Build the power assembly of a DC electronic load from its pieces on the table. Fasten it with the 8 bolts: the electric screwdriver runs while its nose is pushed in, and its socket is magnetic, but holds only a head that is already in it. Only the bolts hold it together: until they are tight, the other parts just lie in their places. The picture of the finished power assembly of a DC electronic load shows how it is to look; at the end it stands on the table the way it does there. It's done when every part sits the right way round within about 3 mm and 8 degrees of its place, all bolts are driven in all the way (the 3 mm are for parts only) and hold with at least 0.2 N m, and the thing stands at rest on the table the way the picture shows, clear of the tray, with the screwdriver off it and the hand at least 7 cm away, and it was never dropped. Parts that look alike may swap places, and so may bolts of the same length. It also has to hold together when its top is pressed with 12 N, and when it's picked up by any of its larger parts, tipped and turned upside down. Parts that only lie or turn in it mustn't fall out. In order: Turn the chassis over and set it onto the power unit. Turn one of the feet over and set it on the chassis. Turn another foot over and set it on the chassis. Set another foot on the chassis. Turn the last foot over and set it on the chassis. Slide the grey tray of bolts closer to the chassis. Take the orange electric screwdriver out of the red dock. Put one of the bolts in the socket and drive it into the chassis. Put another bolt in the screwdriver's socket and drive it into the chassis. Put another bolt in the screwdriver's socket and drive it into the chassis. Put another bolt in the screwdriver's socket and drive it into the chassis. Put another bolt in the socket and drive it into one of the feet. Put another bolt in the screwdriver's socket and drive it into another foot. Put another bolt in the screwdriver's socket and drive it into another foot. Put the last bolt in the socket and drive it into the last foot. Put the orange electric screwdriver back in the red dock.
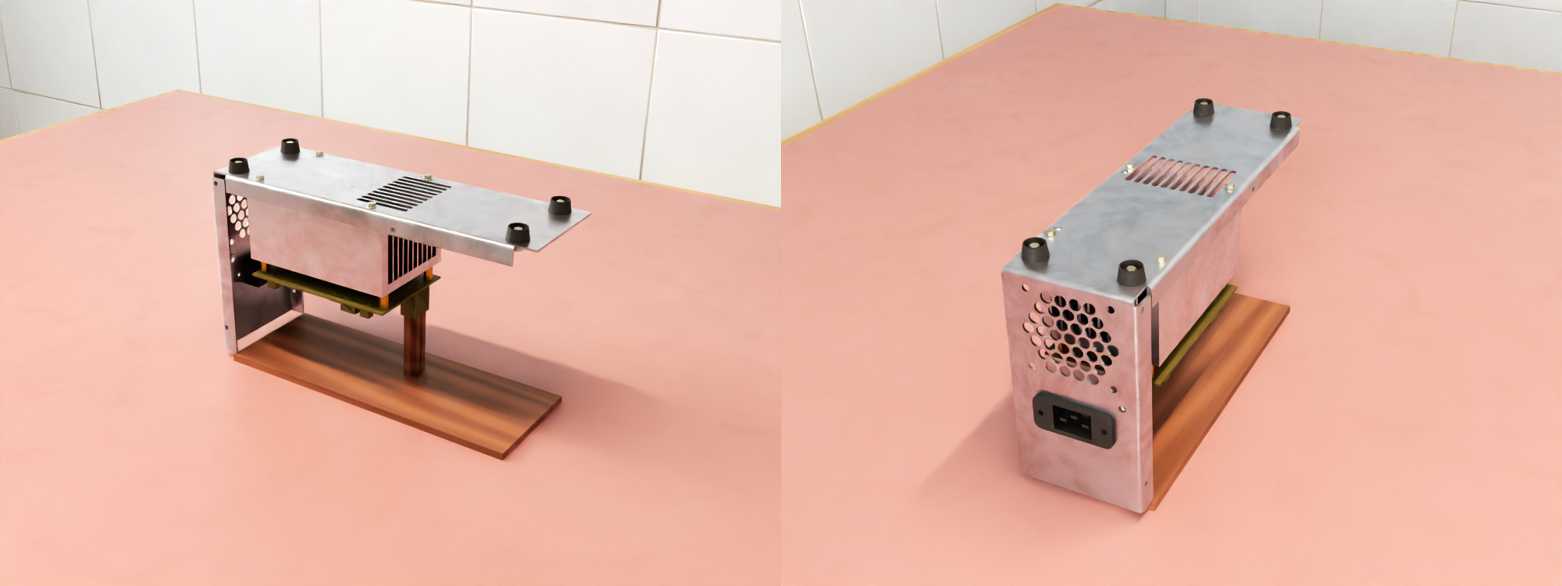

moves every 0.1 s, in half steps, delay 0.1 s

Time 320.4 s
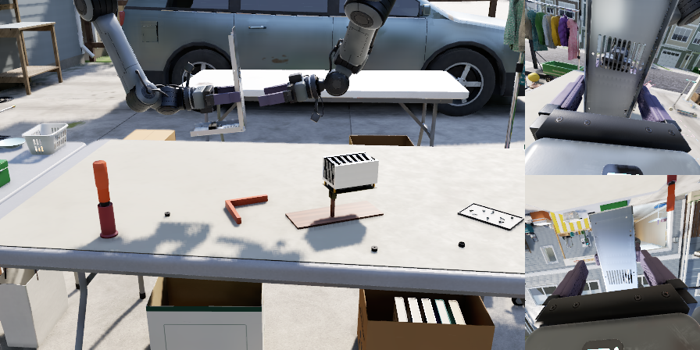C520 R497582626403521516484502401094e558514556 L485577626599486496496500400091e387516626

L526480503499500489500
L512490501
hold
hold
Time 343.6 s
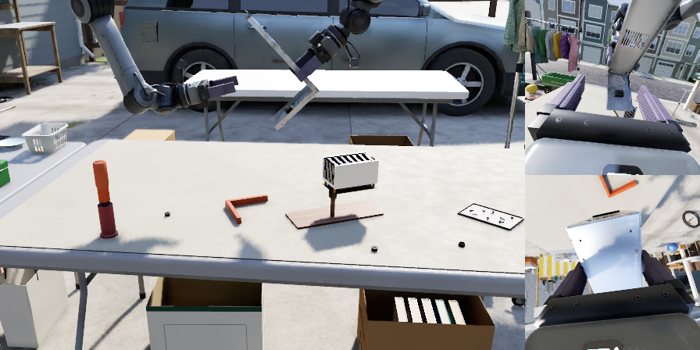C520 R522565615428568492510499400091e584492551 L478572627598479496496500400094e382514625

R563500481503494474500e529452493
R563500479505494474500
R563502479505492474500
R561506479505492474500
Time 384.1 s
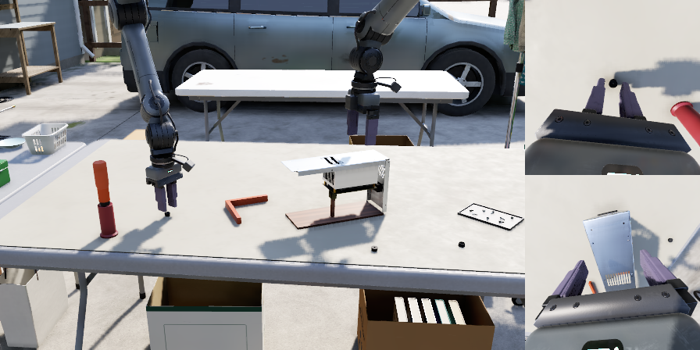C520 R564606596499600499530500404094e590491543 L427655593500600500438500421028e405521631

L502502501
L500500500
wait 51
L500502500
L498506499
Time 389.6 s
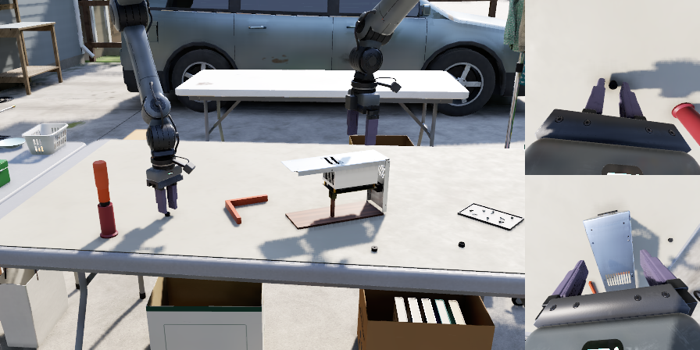C520 R564606596499600500530500405094e590491543 L427656594499600499438499421028e405521631

L498510499
L498512499
L498512499
L498510499
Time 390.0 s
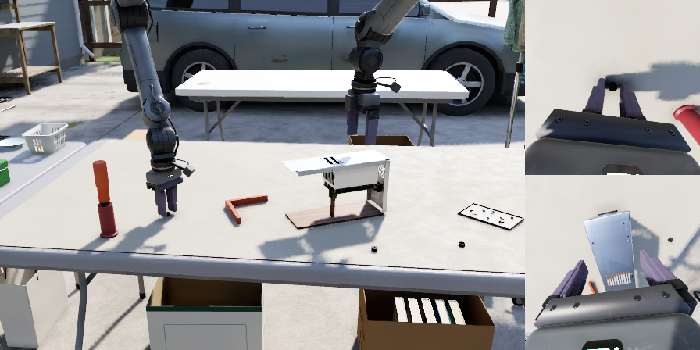C520 R564606596499600500530500404094e590491543 L426658593500600499438499421028e406523629

hold
hold
L500500500502500501472
hold
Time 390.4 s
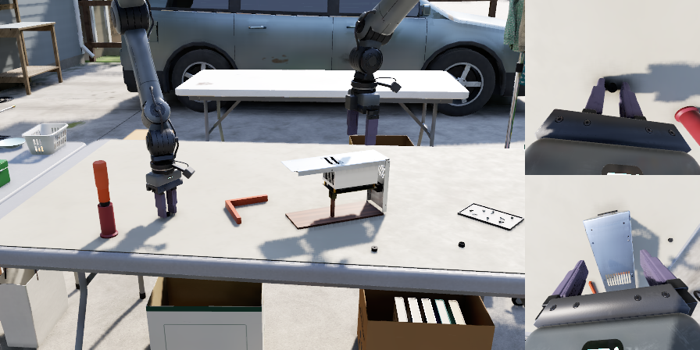C520 R564606596499600500530500405094e590491543 L426659593499600499438499421028e406523629

hold
hold
hold
hold
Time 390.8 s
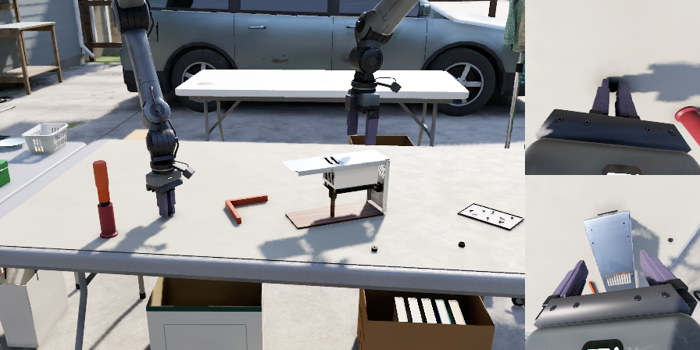C520 R564606596499600500530500405094e590491543 L426659593499600500438500421015e407524628

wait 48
R500500500500500500491
R493496502499500504500 L500494500
R482494506497502512481 L500488500
R468488510494506521500 L503478503497500497500
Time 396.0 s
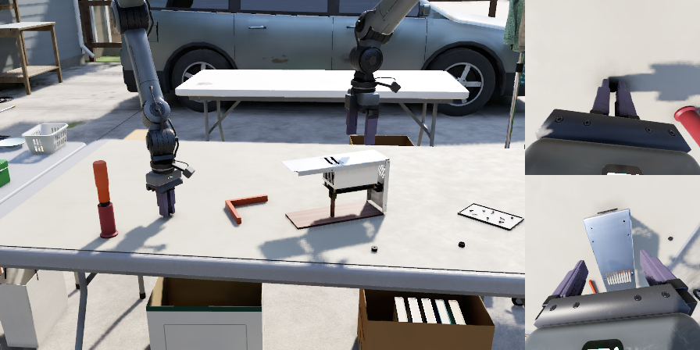C520 R563606596496600499529500404090e590491543 L426658593499600500438500421015e406523629

R453484513492510531483 L510466503495498495500
R439478519489512541500 L521450507490494489500
R430472523488512546490 L534440513487492480500
R425466528489514551500 L549434519480490472500
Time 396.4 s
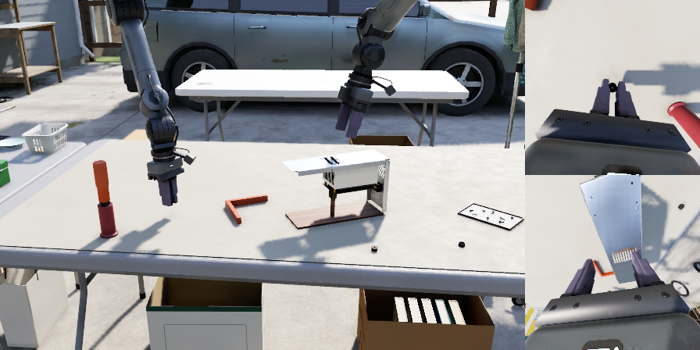C520 R552602600470595493522500402059e588493544 L430649594506600495441499420015e402518634

R423466526490514553491 L563430520476486465500
R426466524492514554500 L571426522475484461500
R425466526495516552490 L571426522475484461500
R427466527495516552500 L570426524478484459500
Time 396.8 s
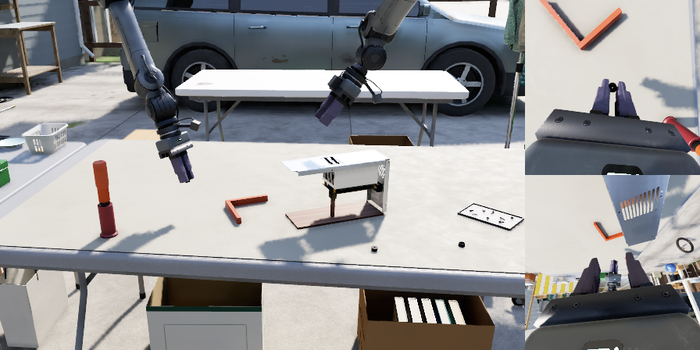C520 R535594606435575493511500401040e583497548 L443633599533592480449499414015e393506640

R429464527497514553491 L571424522478484457500
R428462529499514553500 L570422524480484458500
R430460530501514554494 L570422524482484458500
R433460528501514554500 L570422526482484456500
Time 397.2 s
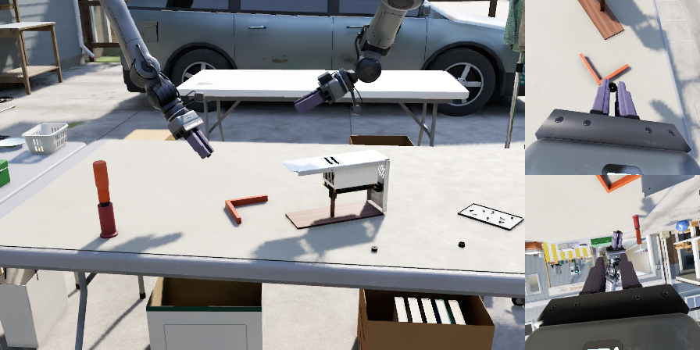C520 R517585613408539501498500400022e572506553 L461614605566570473462500408015e385498641

R433462528501514552500 L567422528483484454500
R436468525503512544500 L565422529485484455500
R441476520504510534500 L564422531487484455500
R450484516502508523500 L566420532487484455500e508520492
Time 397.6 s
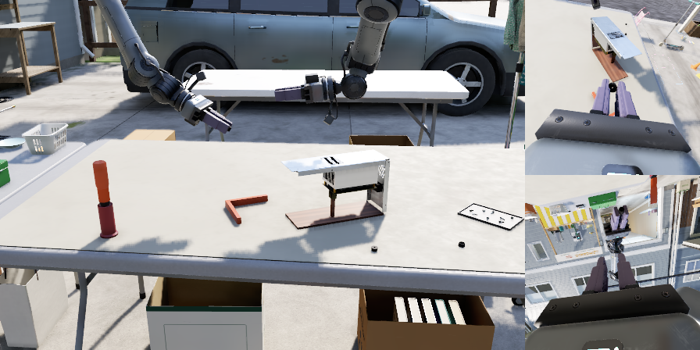C520 R505578618401509509490499400022e564511555 L474598611586545474471500404015e383498640

R458490512501504513500 L566418532489484454500
R471494507501502504500 L559424528493484457500
R481498503 L550434521493486463500
R490500499 L537452516495490472500
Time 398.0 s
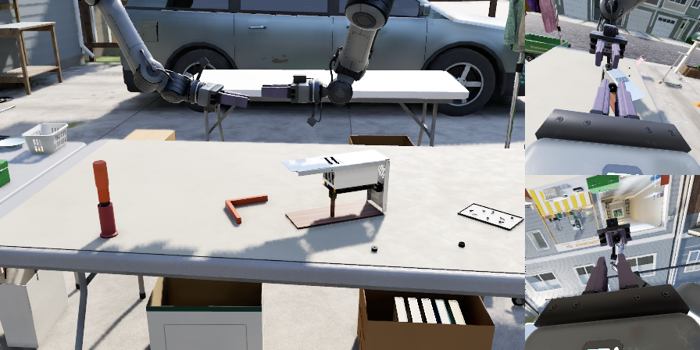C520 R496576620401500512488499401022e558515556 L487581617598513483482500402015e384503637

L524468510497494481500
L513484505499496489500
hold
L499500502
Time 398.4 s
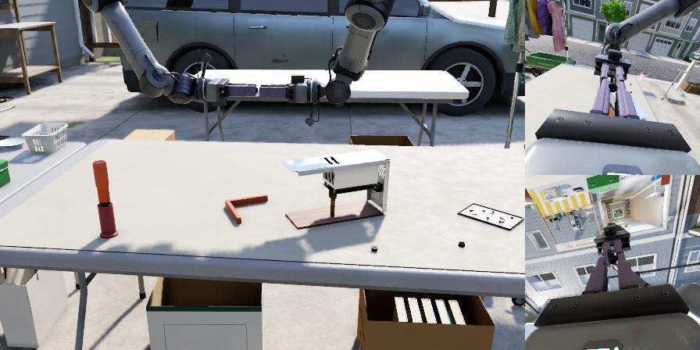C520 R495576620401500512488499401022e558515555 L492575619599500487487500401015e386507635

hold
hold
hold
hold
L500500500
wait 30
R495498503
R489496503
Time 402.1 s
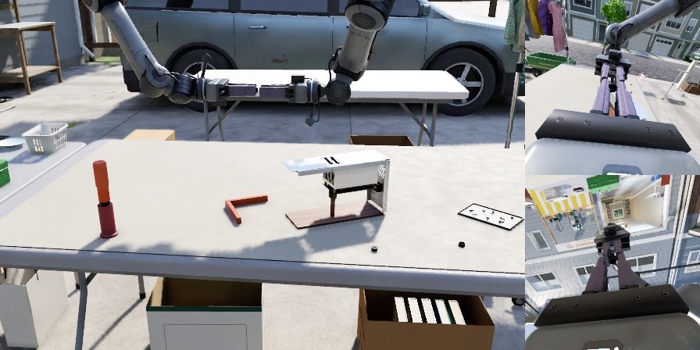C520 R496576620401500513487499401022e558515555 L492575619599500487487500401015e386507635

R487498501
R490500499
R492500500
R494500500
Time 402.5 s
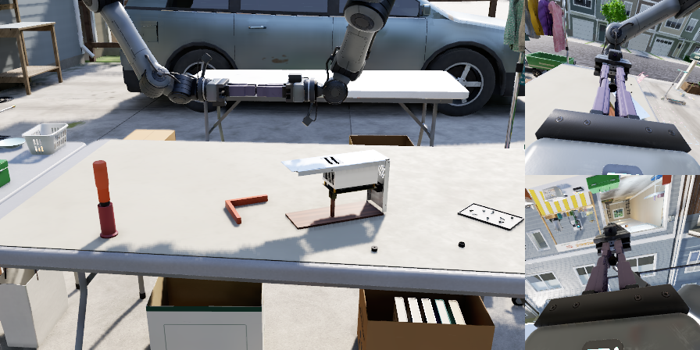C520 R493576620401500513487499401022e557516555 L492575619599500487487500401015e386507635

hold
R500500500499500502478
hold
hold
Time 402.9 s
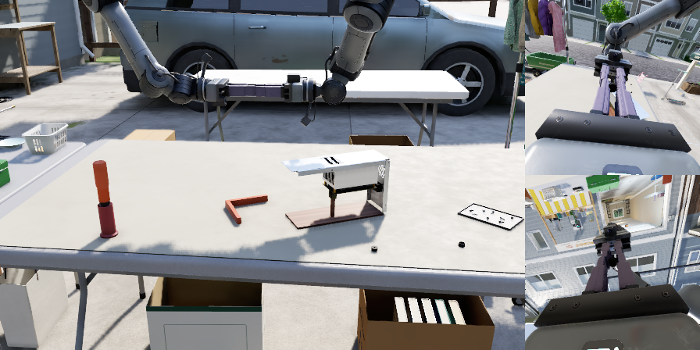C520 R493576620401500513487499401022e557516555 L492575619599500487487500401015e386507635

hold
hold
hold
hold
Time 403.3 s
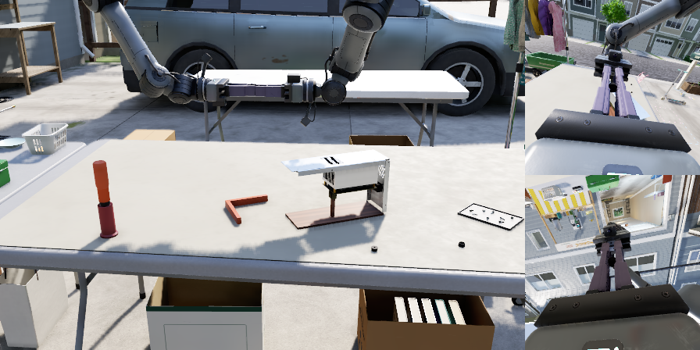C520 R493576620401500512488499401014e557516555 L492575620599501487487500401015e386507635

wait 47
L500500500500500500514
L500500500500500500509
hold
hold
hold
R507502498501500498500 L496500501
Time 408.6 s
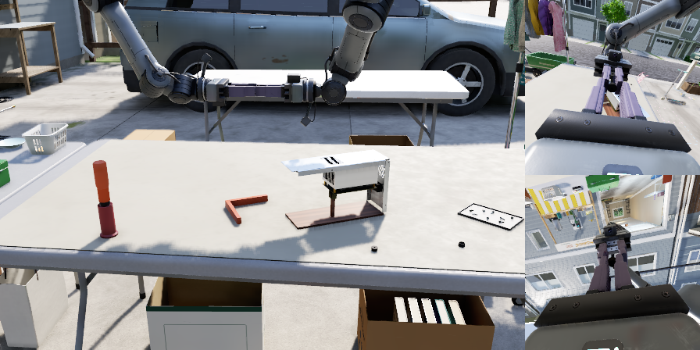C520 R493576620401500512488499401014e557516555 L492575620599500487487500401028e386507635

R516504496501500496500 L489500501
R531510493499500487500 L479498501
R545518493496500476500 L471496501
R567530490495500464500 L470492503
